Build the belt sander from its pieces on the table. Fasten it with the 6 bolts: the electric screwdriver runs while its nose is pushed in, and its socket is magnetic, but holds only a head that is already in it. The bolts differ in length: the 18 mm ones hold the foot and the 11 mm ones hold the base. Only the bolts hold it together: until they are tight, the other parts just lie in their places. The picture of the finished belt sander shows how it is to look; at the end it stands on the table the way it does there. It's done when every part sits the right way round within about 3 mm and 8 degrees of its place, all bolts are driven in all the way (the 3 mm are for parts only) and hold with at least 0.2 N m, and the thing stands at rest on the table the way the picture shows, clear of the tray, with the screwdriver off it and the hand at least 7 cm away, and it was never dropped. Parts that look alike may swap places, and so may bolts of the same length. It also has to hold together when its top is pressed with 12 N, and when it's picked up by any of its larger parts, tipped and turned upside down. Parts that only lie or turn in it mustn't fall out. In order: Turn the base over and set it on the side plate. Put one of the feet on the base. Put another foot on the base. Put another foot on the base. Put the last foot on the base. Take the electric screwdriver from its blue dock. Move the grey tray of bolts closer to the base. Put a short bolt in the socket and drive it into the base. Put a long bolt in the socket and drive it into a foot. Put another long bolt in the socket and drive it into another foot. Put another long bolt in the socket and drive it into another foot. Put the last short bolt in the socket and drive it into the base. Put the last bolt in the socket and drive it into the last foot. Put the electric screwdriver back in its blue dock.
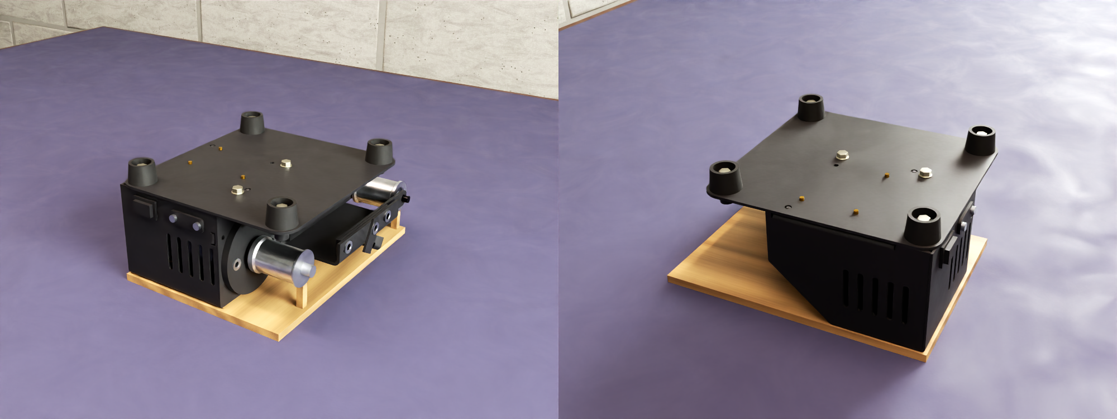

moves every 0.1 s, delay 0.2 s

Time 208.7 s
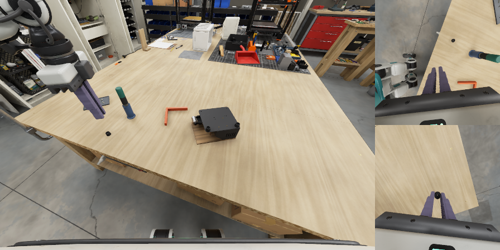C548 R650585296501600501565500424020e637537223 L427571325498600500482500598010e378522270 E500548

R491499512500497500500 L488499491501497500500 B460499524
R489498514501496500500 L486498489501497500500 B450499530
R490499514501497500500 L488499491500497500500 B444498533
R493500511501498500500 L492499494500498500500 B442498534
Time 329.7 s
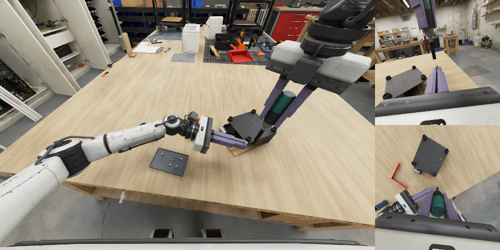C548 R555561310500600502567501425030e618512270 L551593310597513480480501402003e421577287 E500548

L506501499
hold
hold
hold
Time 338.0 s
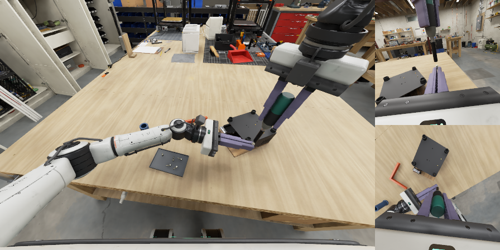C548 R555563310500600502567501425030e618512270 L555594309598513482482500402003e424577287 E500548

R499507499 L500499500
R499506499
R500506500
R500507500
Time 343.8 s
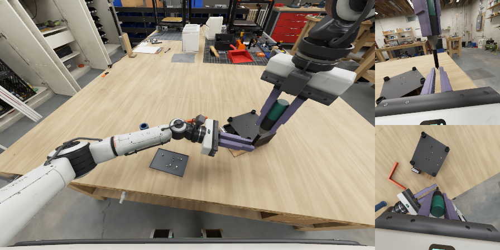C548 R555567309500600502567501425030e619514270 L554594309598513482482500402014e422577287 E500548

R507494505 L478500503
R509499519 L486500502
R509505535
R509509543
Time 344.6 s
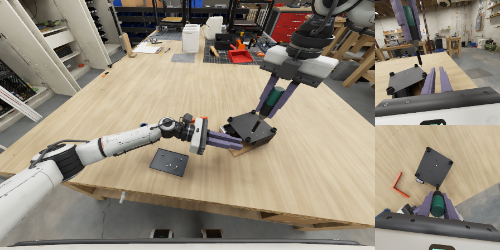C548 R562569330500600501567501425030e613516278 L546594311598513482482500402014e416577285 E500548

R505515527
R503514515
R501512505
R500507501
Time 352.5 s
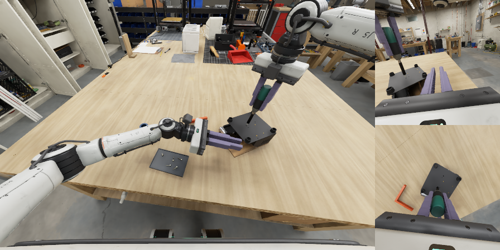C548 R566578345500600502567501426030e609519283 L546595311598513482482500402014e416577285 E500548

hold
hold
hold
hold
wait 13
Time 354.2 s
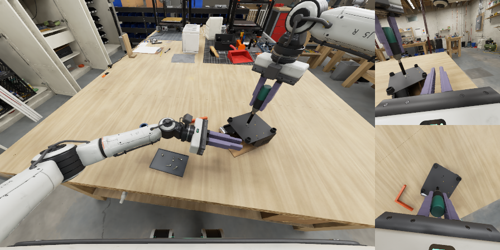C548 R566578345500600502567501426030e609519283 L546595311598513482482500402014e416577285 E500548

hold
hold
hold
R499499500
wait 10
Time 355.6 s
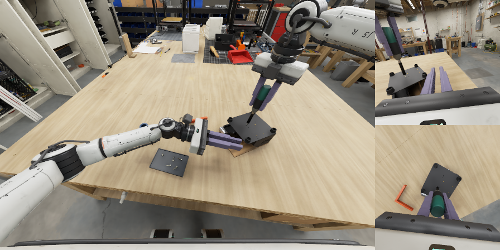C548 R566578345500600502567501426030e609519283 L546595311598513482482500402014e416577285 E500548

hold
hold
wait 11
R500501499 L500501500
R500504499 L500505500
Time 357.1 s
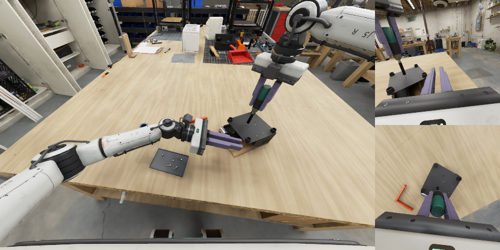C548 R566578345500600502567501426030e609519283 L546595311598513482482500402014e416577285 E500548

R500508500e499508500 L500508500e499509501
R500507500 L500508500
hold
hold
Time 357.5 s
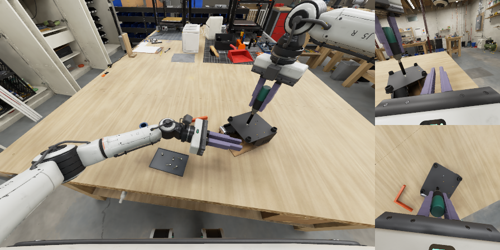C548 R566578345500600502567501425030e609519283 L546595311598513482482500402014e416577285 E500548

R500500500
hold
hold
hold
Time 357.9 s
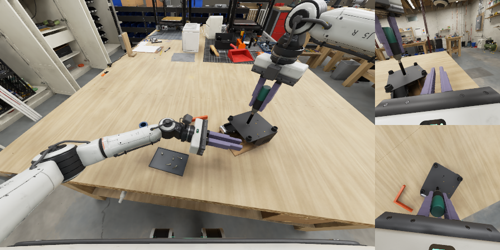C548 R566579345500600502567501426030e609519283 L546595311598513482482500402014e416577285 E500548

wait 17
R500501500
R500503500
R500506500
R500507500
R500507500
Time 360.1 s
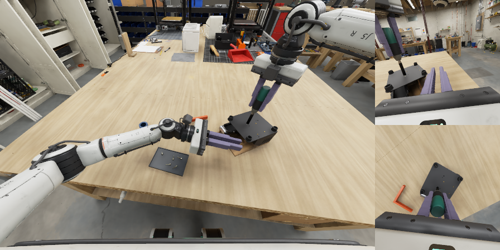C548 R566579345500600502567501426030e609520283 L546595311598513482482500402014e416577285 E500548

hold
R500507500
hold
hold
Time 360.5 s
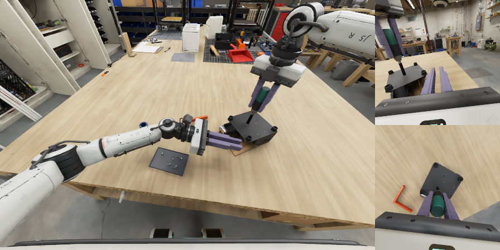C548 R566580345500600502567501426030e609520283 L546595311598513482482500402014e416577285 E500548

R500507500
hold
R500507500
R501508500 L500500501
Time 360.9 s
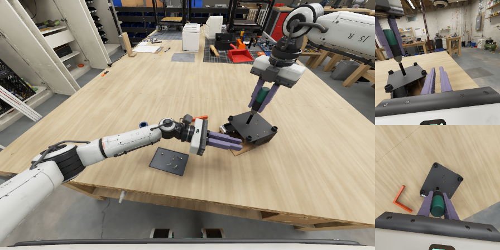C548 R566580345501600502567501425030e609520283 L546595311598513482482500402014e416577285 E500548

hold
hold
R500508500
hold
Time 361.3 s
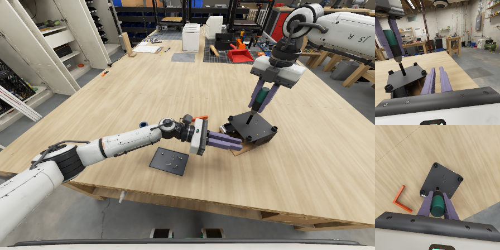C548 R566580345500600502567501426030e609520283 L546595311598513482482500402014e416577285 E500548

hold
hold
R500508500
hold
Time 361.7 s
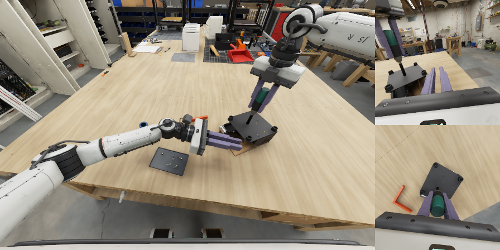C548 R566581345500600502567501426030e609520283 L546595311598513482482500402014e416577285 E500548

hold
R500508500
hold
R500508500
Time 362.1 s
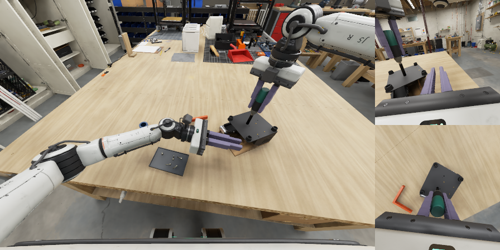C548 R566581345501600502567501425030e609520283 L546595311598513482482500402014e416577285 E500548

hold
R501508500
hold
R500508500
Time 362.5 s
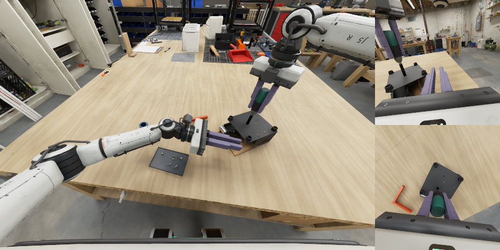C548 R566581345501600502567501426030e609520283 L546595311598513482482500402014e416577285 E500548

R500508500
hold
R500508500
hold
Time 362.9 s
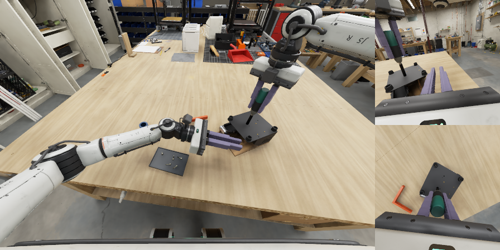C548 R566581345501600502567501425030e609520283 L546595311598513482482500402014e416577285 E500548

R500509500
hold
R501508500
hold
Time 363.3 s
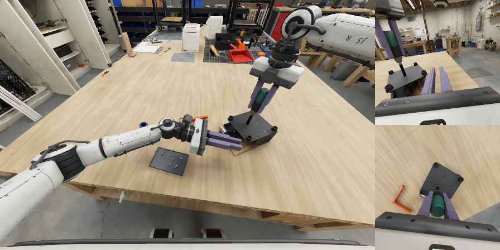C548 R566581345501600502567501426030e609520283 L546595311598513482482501402014e416577285 E500548

hold
hold
hold
R500509500
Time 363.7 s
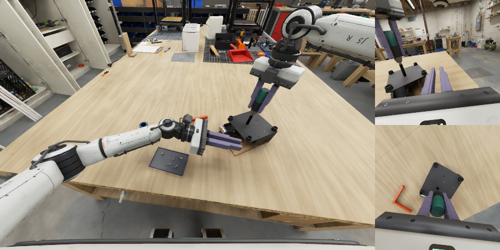C548 R566581345500600502567501426030e609521283 L546595311598513482482500402014e416577285 E500548

hold
hold
hold
R501508500
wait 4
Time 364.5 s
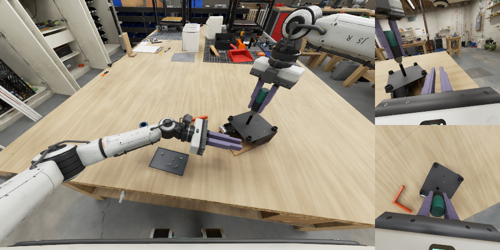C548 R566581345500600502567501426030e609521283 L546595311598513482482500402014e416577285 E500548

hold
hold
Re500552507
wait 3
R500507500 L500499500
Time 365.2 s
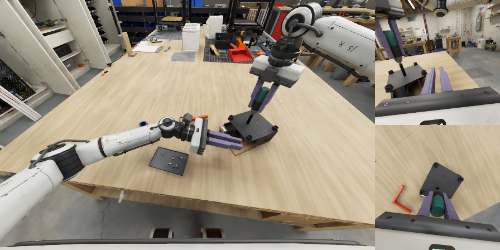C548 R566580345500600502567501426030e609532285 L546594311598513482482500402014e416577285 E500548

R500503500 L500495501e500494500
R500499500 L500492501
R500498500 L500493500
R500501500
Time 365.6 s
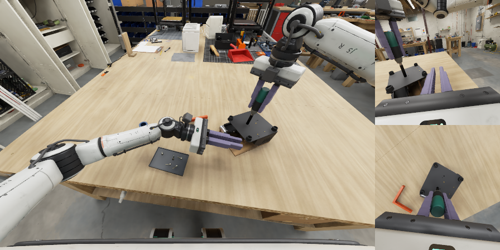C548 R566581345500600502567501425030e609532285 L546593311598513482482500402014e416576286 E500548

hold
hold
hold
hold
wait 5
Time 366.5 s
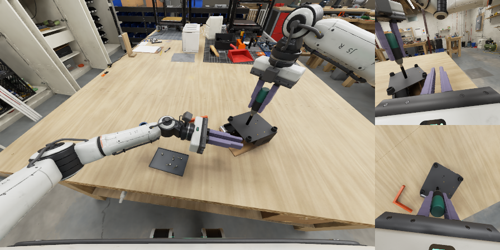C548 R566581345500600502567501425030e609532285 L546592311598513482482500402014e416576286 E500548

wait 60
R500500500 L499501500500500501503
R500497500 L490505498500499507500
R500492499 L478509497501498514500
R500485499 L465513497502498522500
R499481498e498488500 L456515496502498528503
R498483494e501485497 L452515496502497531495e482416512
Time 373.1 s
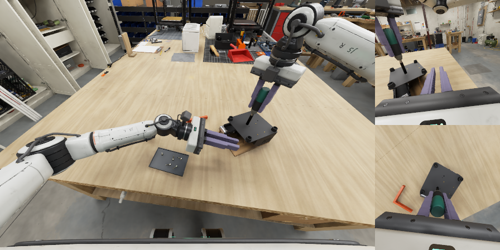C548 R566579345500600502567501425030e608531285 L539595310595527484484499401017e407562289 E500548

R497486488 L450515496502497532500
R494487480e509486491 L448514497503497532500
R491488473 L446516497502497532500
R490488469 L446515496502497532500
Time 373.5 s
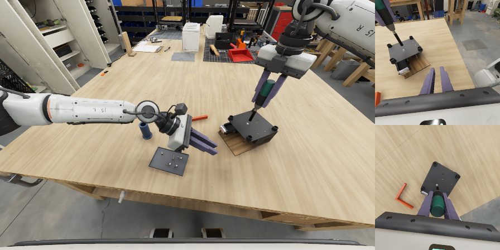C548 R565571341500600502567501425030e610524283 L518601308574567490490496401012e402527292 E500548

R491490468e509490488 L445515495502497532500
R491489469e508484487 L443515495502497534500
R491489468499500500500 L442516495502497534500
R491489467 L455515497502498527500
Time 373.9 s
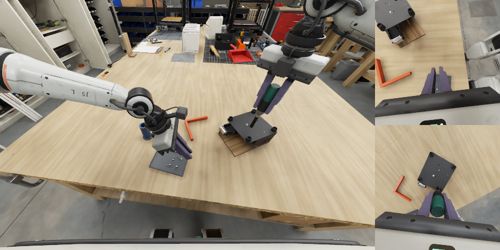C548 R561567328500600502567502425030e615520277 L494607307536593496498496400012e410506290 E500548

R490489468 L471516498502499518500e520499507
R492490474 L486516498501499510500
R494492481 L496515498e503514507
R497496489 L499510499
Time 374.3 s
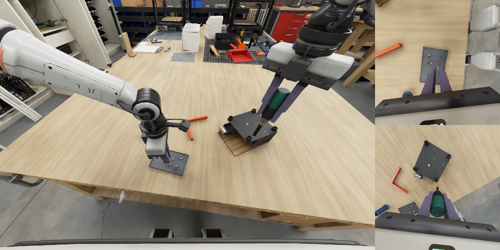C548 R556563313500600502567501426030e618518274 L477615305502600499503499400012e418503292 E500548

hold
hold
hold
hold
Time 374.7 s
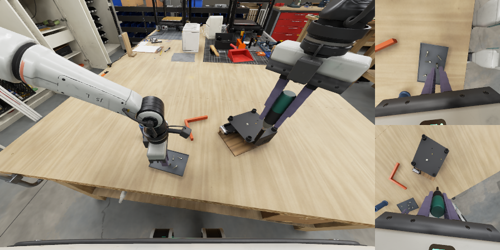C548 R555561310500600502567501425030e618517273 L476617305501600499503499400012e418506293 E500548

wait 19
L500501500
L500504500
L500508501
L500511501e500511505
L501511500
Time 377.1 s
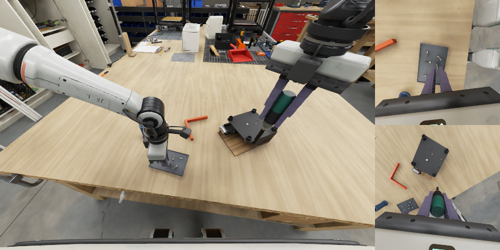C548 R555561310500600502567501425030e618517273 L477618305501600499502499400012e418507293 E500548

L500510500e497513504
L500507500
L500504500
L500503500
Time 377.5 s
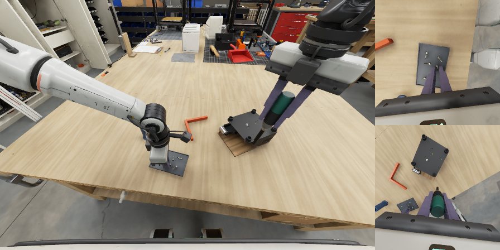C548 R556562310500600502567501425030e618518273 L477623305501600499502499400012e417513295 E500548

hold
L500501500500500500488
hold
hold
hold
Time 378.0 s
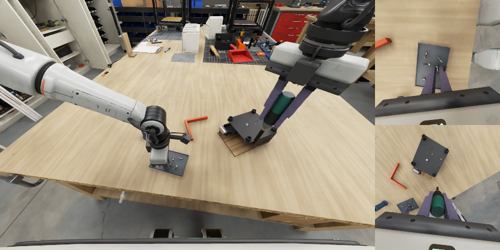C548 R555562310500600502567501425030e618518273 L477624305501600499502499400012e418513295 E500548

hold
hold
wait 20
L499496500
L499488500
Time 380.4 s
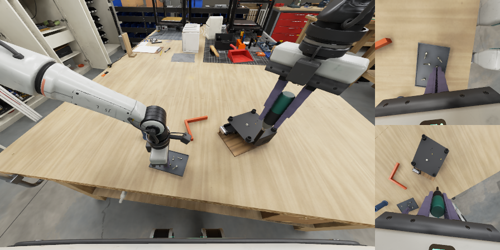C548 R555562310500600502567501425030e618518273 L477624305501600499502499400003e418513295 E500548

L502478500500501499500
L504471500499501498500
L512470501499500493500
L525475502499501487500
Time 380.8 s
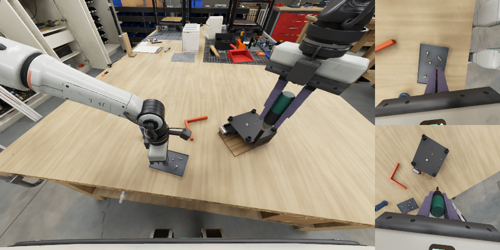C548 R555562310500600502567501425030e618518273 L478614305504600499501499400003e415509293 E500548

L538482503498503480500
L548487503497503473500
L553489504497503469500
L554489504498503468500
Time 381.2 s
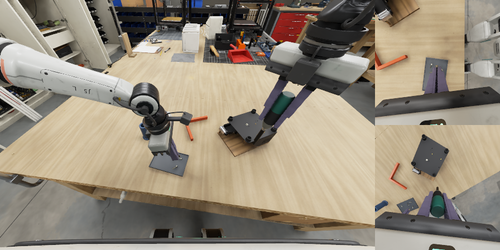C548 R555562310500600502567501425030e618518273 L496606307536593495497496400003e407514291 E500548

L554488504498503468500
L555487503498503468500
L555486503498503468500
L553486503498503468500
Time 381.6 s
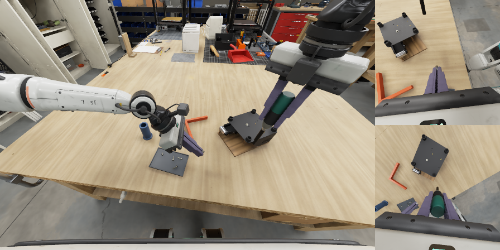C548 R556562310500600502567501425030e618517273 L519601308574566489489495401003e402534292 E500548

L553485503498503467500
L555484502497503465500
L551485502497501469500
L540490501498500478500
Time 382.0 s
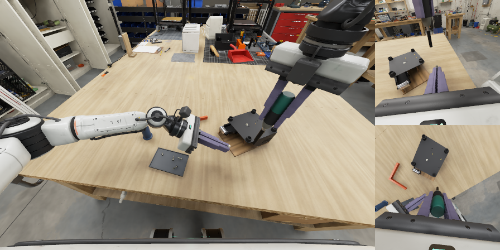C548 R556562310500600502567501425030e618517273 L540595309594529483482498402003e410567288 E500548

L530494499499500487500
L522498497500500494500
L514500498
L506501499
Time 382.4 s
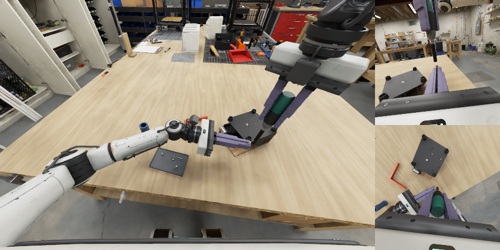C548 R555562310500600502567501425030e618517273 L554592309598507482482500402003e424583283 E500548

hold
hold
hold
hold
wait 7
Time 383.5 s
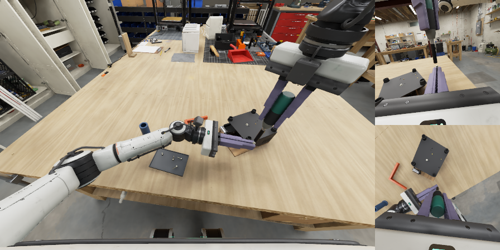C548 R555562310500600502567501425030e618518273 L556593309598507482482500402003e425583283 E500548

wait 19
R499501499
R499504498
R499506499
R499506499
R499506499
R500505500
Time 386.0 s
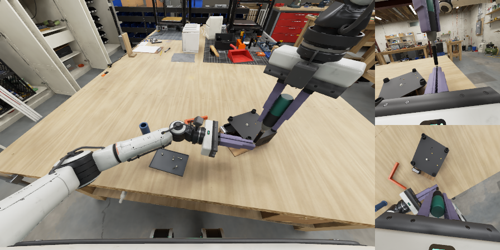C548 R555564309500600502567501425030e618518273 L556593309598507482482500402003e425583283 E500548

R501506500
R501507500
R500507500
hold
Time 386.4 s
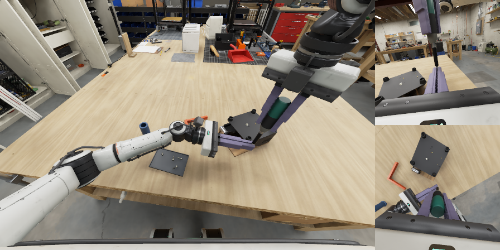C548 R555566309500600502567501426030e619519273 L555594309598508482482500402003e425583284 E500548

R500504499
R500504500500500500500
R500501500
R501498500
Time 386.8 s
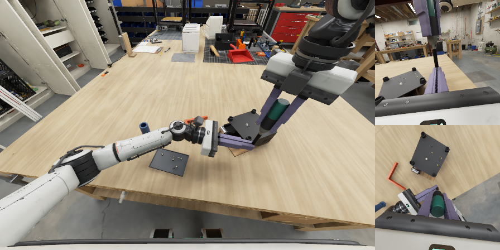C548 R555567309500600502567501426030e619520273 L555593309598508482482500402003e425583284 E500548

R501497500
R501497500
hold
hold
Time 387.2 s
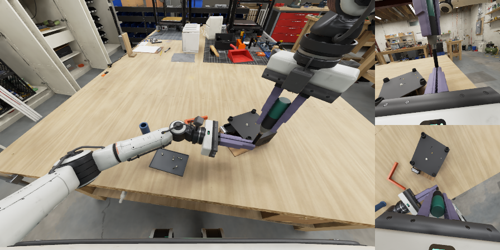C548 R555565310500600502567501426030e618519273 L556592309598507482482500402003e425583284 E500548

hold
R500500500
hold
hold
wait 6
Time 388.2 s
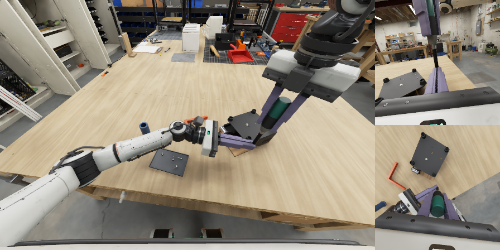C548 R555566309500600502567501426030e618519273 L556593309598507482482500402003e425583283 E500548

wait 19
L499500500500500500514
L500500500500500500511
hold
hold
L499500500
R501498499 L493500501
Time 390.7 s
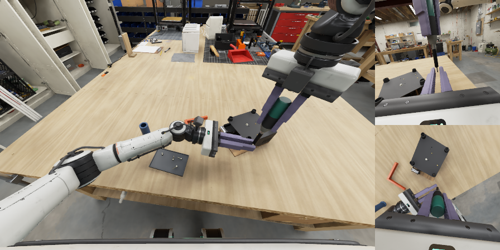C548 R555566310501600502567501426030e618519273 L556593309598507482482500402014e425583283 E500548

R502496499 L485500502
R504495500 L479500504
R505494502 L477499504e482496498
R501495514 L484499503
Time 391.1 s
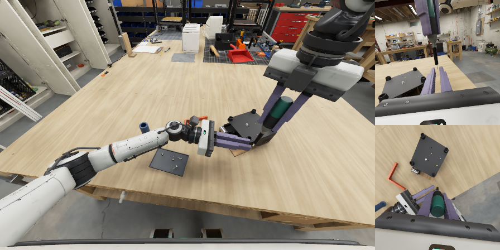C548 R557564309501600502567501426030e619519272 L549593311598507482482500402014e421583282 E500548

R494499530 L494499501
R491502540
R490502544
R491502545 L500500500
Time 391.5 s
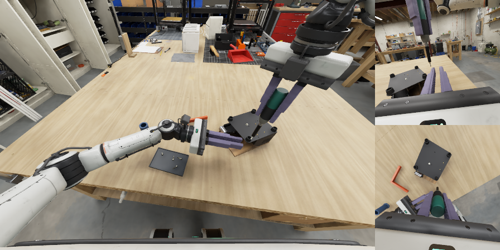C548 R555564320501600501567500426030e613518278 L546592311598507482482500402014e417582282 E500548

R492503545
R492503545
R491503545
R492506538
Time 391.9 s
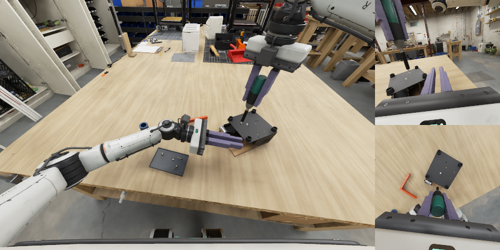C548 R551565340501600501567500426030e602518288 L546593311598507482482500402014e417582282 E500548

R494509527
R496510515
R498511506
R500508501
